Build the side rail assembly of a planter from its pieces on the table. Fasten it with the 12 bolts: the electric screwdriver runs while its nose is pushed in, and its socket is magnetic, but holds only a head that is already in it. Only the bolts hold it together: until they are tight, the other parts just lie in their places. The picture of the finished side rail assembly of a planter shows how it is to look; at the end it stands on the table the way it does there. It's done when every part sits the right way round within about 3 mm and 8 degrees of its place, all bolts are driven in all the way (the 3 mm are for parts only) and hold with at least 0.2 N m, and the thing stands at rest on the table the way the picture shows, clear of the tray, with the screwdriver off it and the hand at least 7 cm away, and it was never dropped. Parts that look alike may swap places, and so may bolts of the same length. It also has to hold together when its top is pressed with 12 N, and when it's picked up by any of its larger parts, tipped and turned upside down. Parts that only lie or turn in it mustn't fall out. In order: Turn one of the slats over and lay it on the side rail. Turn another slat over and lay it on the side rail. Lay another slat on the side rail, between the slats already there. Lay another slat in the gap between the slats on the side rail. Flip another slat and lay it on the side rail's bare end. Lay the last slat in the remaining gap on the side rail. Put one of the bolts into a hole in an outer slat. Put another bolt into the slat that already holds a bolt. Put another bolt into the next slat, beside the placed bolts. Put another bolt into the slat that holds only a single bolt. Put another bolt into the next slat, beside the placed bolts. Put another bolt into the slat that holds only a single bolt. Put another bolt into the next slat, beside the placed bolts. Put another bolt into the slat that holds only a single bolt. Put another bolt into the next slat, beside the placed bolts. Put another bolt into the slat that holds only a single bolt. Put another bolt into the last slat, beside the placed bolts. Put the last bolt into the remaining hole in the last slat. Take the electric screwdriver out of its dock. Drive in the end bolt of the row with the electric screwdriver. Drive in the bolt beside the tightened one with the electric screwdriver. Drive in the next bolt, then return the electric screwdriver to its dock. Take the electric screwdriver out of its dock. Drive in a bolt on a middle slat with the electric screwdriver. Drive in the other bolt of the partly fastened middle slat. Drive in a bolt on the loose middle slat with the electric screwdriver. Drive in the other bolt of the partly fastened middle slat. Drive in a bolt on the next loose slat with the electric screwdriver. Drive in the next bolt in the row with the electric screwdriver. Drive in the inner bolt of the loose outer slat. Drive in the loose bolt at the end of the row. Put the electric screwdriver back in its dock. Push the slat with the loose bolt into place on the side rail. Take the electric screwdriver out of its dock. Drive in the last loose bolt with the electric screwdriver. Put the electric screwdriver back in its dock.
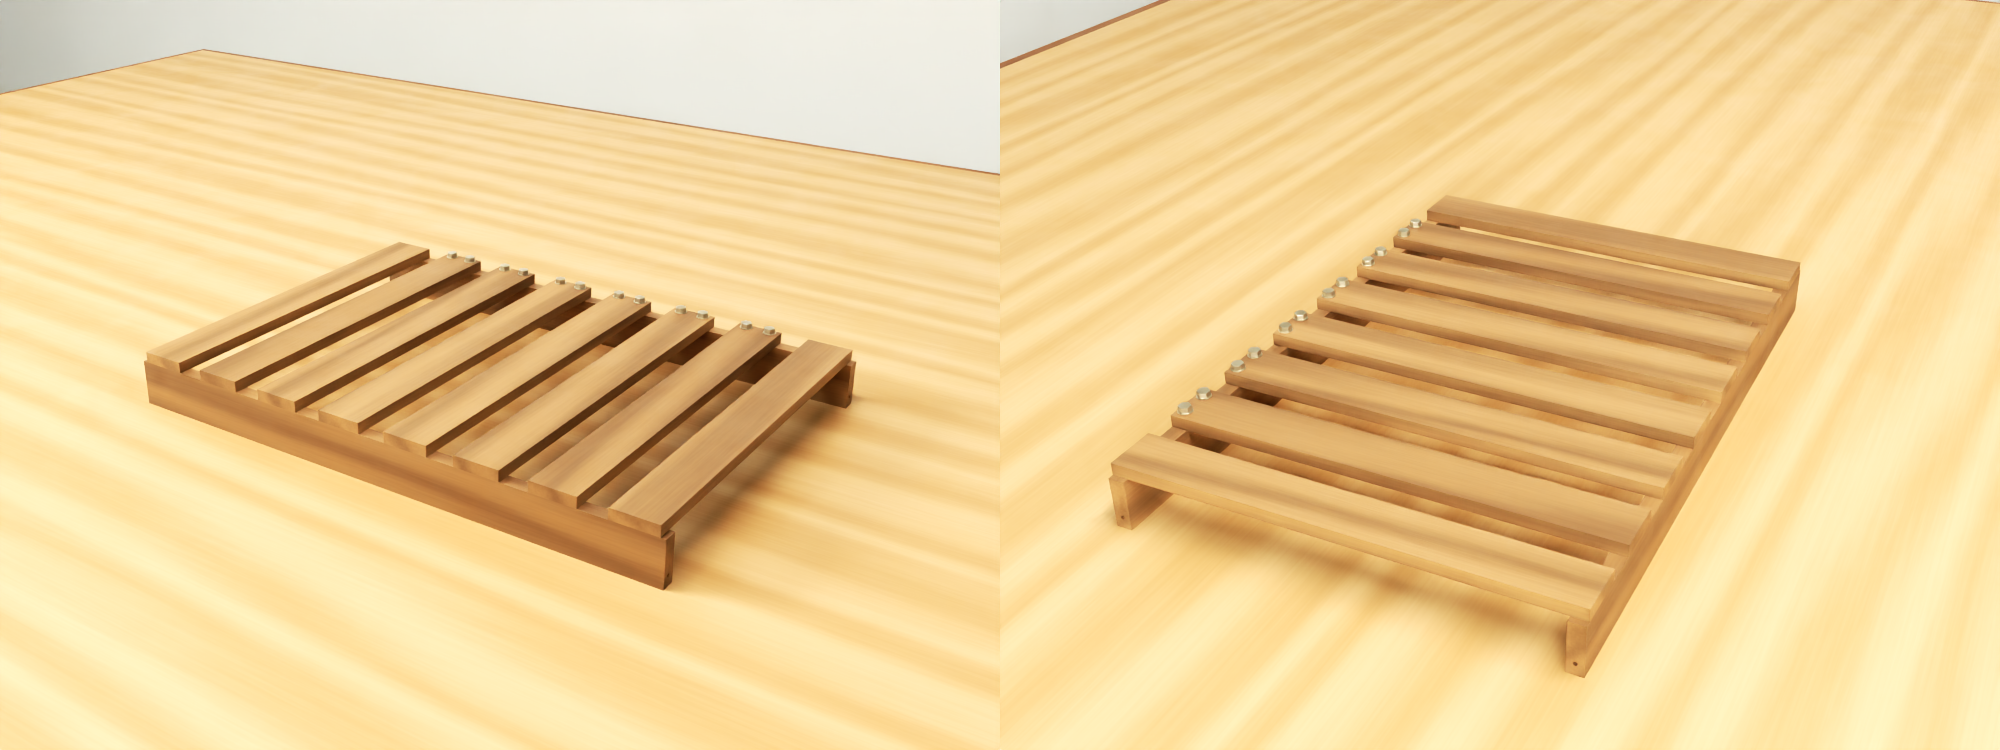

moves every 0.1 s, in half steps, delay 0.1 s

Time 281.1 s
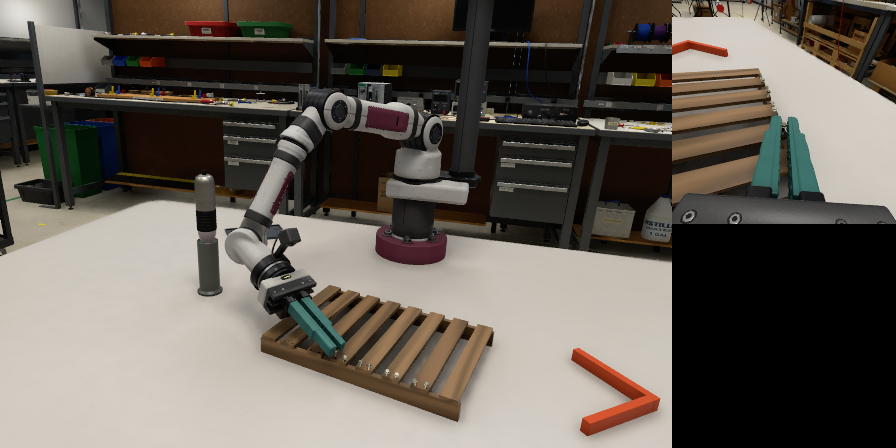C518 R505597401562534429425500434006

hold
hold
hold
hold
hold
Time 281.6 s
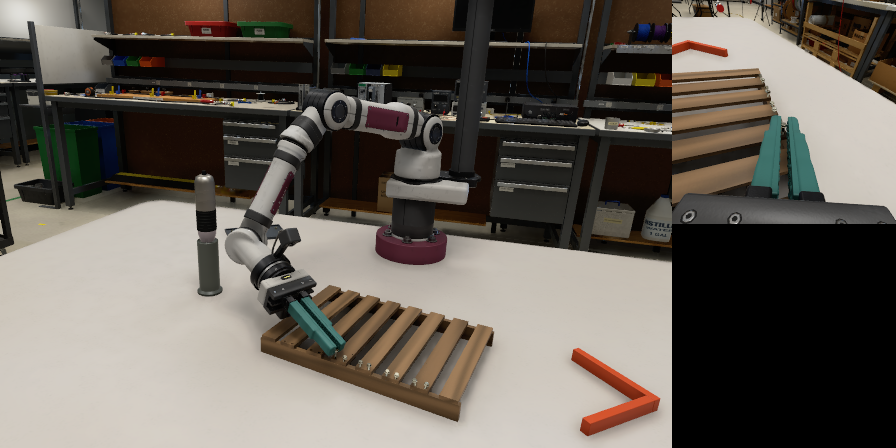C518 R505597401562534429425500434006

hold
R501500499
R501496499
R501496499
hold
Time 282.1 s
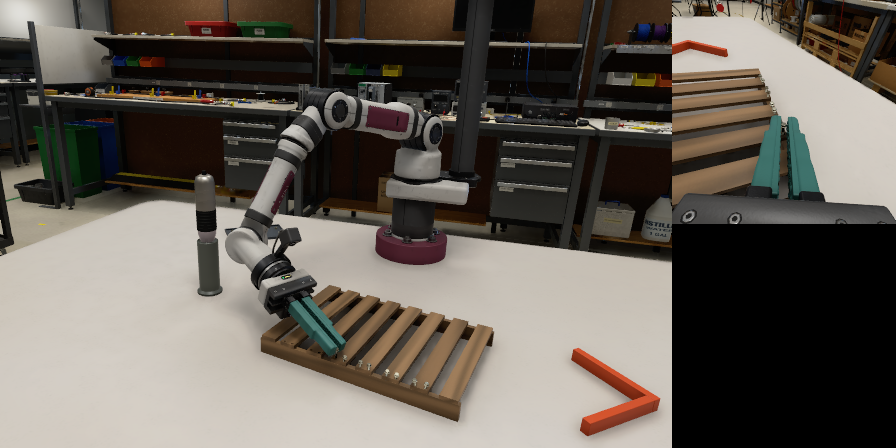C518 R506596401562535429425499434006

R500502500
R500506500
R500506500
hold
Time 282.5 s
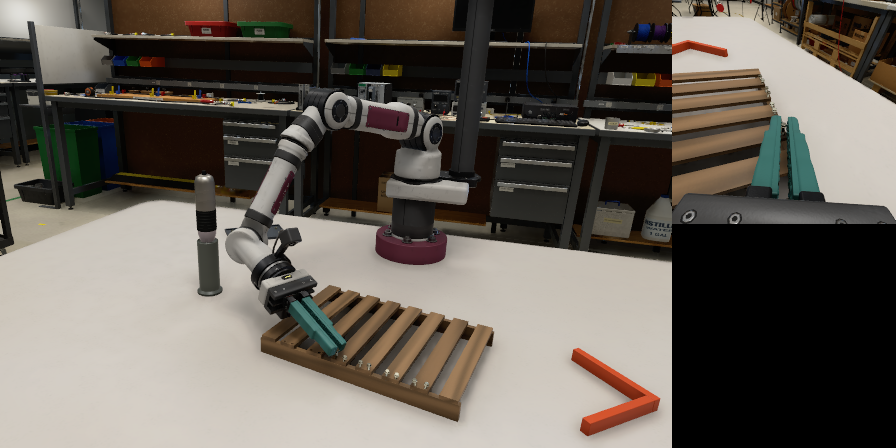C518 R506597401562534429425500434006

hold
hold
hold
hold
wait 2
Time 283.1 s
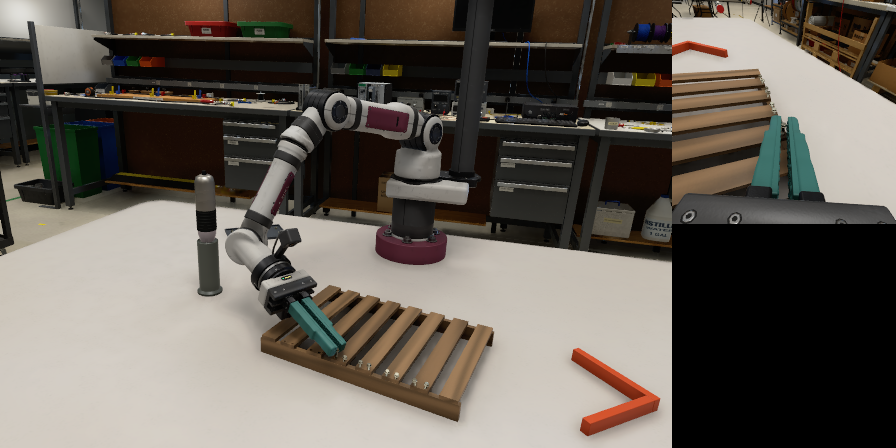C518 R506597401562534429425500434006

hold
hold
R500500500
R500498500
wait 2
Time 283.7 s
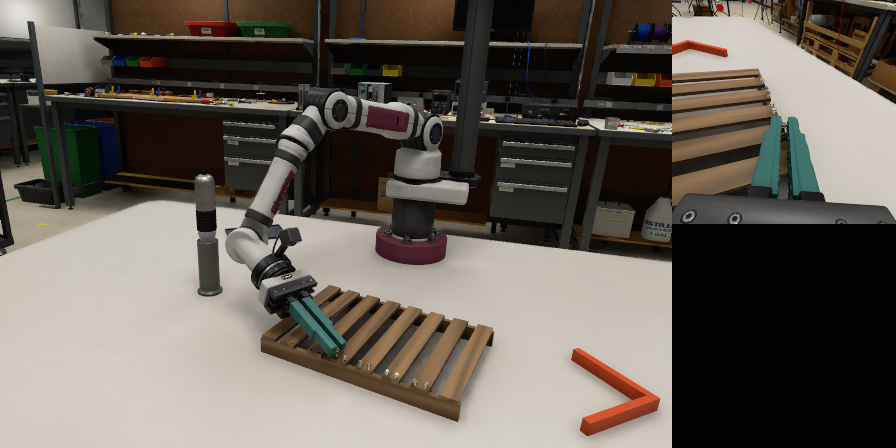C518 R506596401562535429425499434006

R500502500
R500504500
R500504500
hold
hold
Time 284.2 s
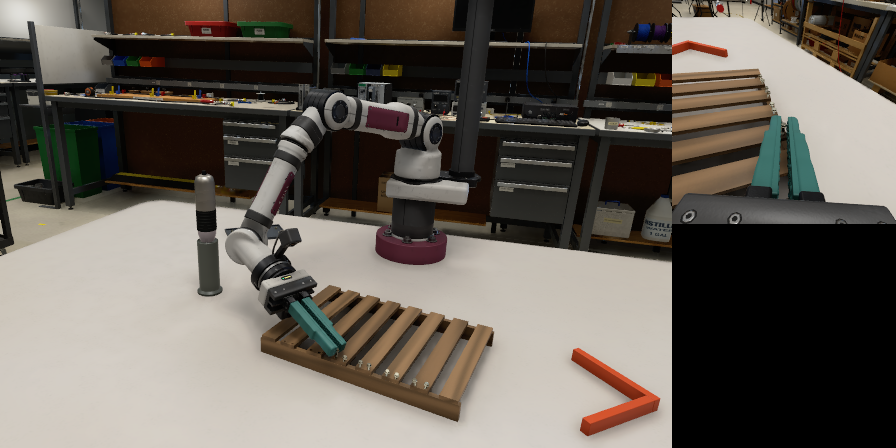C518 R506597401562534429425500434006

hold
hold
hold
hold
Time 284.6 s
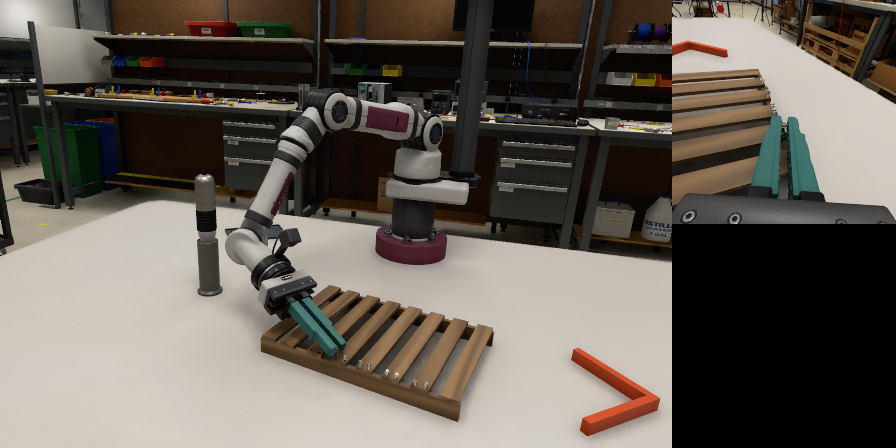C518 R506597401562534429425500434006

hold
hold
R499500501
R500496503
R500494503
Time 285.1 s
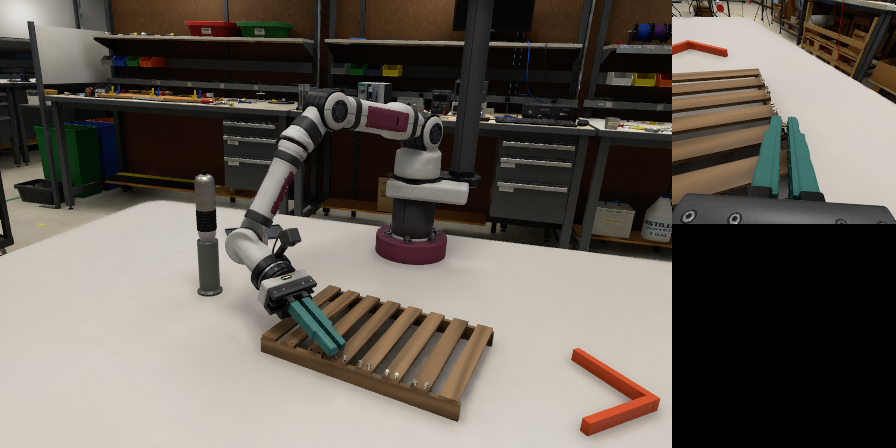C518 R506596401562535429425499434006

R500494500
hold
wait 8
R500502500
R500504500
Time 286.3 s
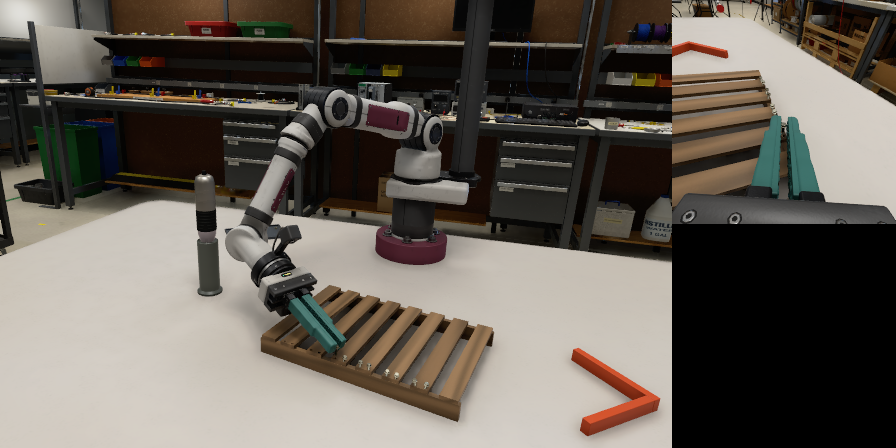C518 R505596401562535429425499434006

R501506499
R503508500
R501508501
hold
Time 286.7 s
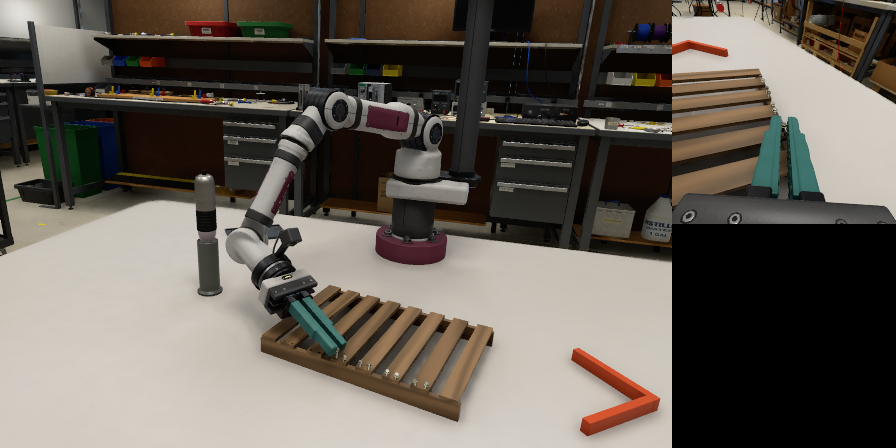C518 R506597401562534429425499434006

hold
hold
hold
hold
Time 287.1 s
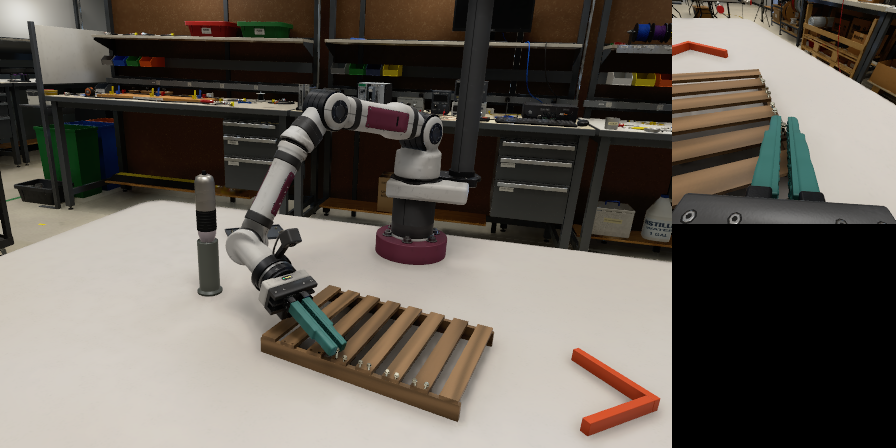C518 R506597401562534429425499434006

hold
hold
hold
R501504501
R500502500
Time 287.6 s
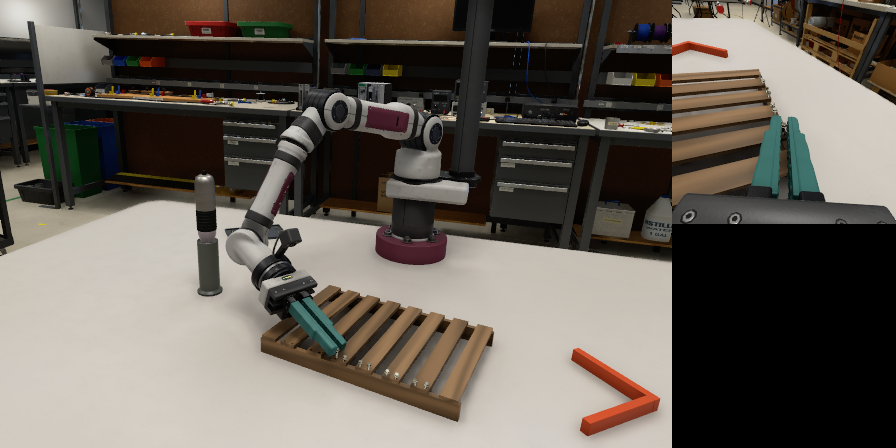C518 R506597401562534429425499434006

R499498501
hold
R500500500
R501504499
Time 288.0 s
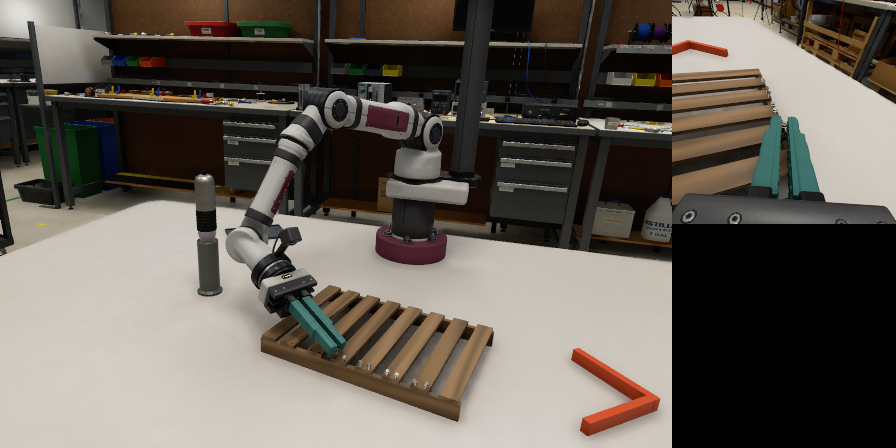C518 R506597401562535429425499434006

R499506499
hold
hold
hold
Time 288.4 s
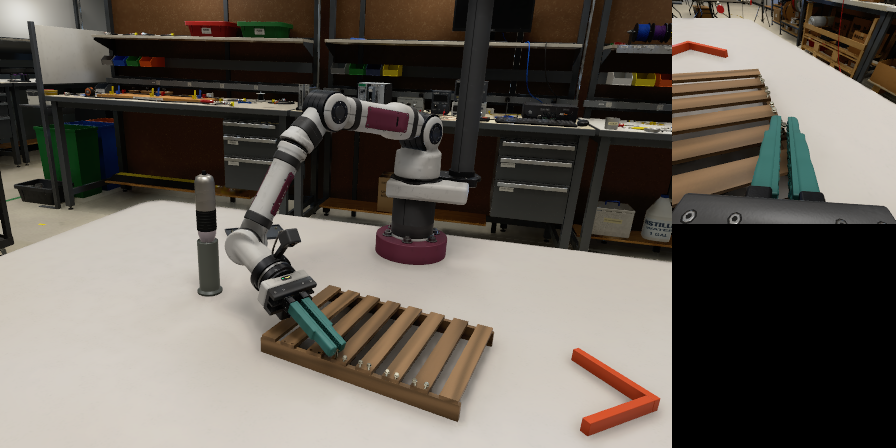C518 R505597401562534429425500434006

hold
hold
hold
hold
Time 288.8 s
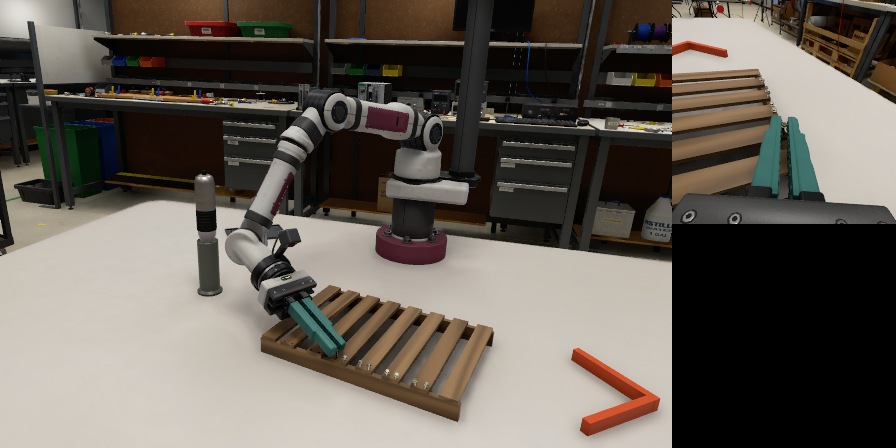C518 R505597401562534429425500434006

hold
hold
hold
R500506503
hold
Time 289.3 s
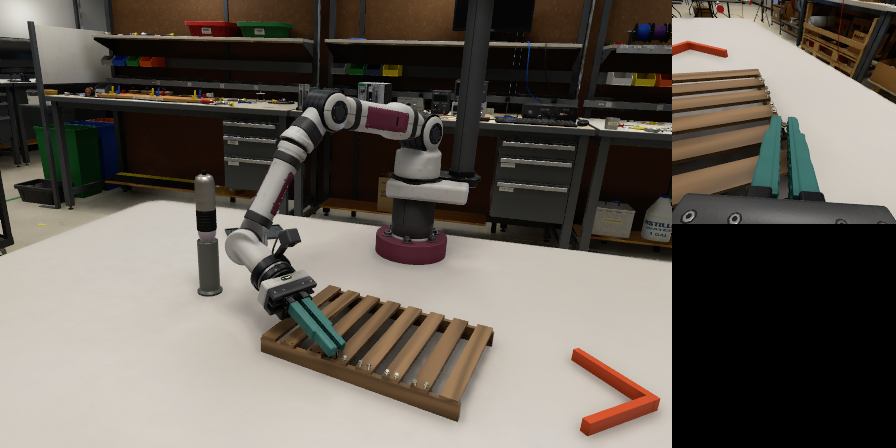C518 R505597401562534429425499434006

hold
hold
hold
hold
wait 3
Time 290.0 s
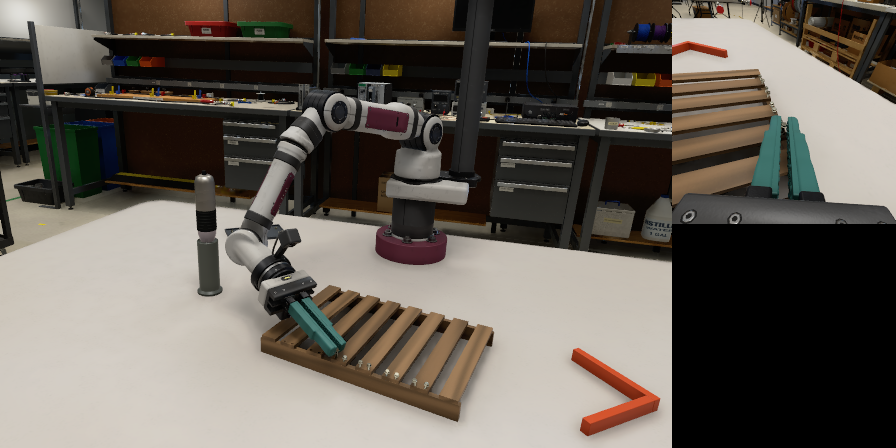C518 R505597401562533429425499434006

hold
R499504501
R499500501
R499498501
hold
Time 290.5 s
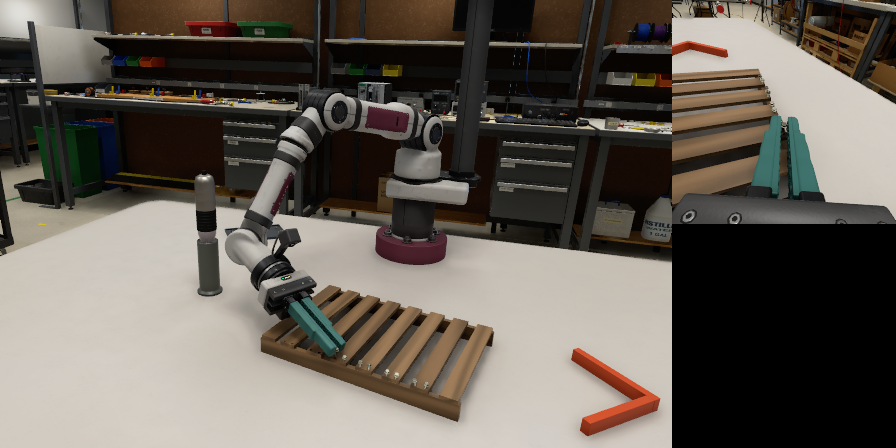C518 R505597401562534429425500434006

R500502500
R500506500
R500506500
hold
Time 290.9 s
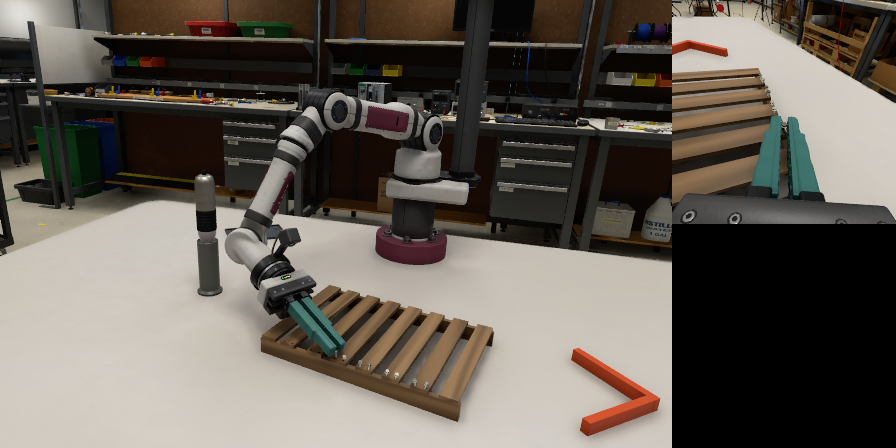C518 R505597401562534429425500434006

hold
hold
hold
hold
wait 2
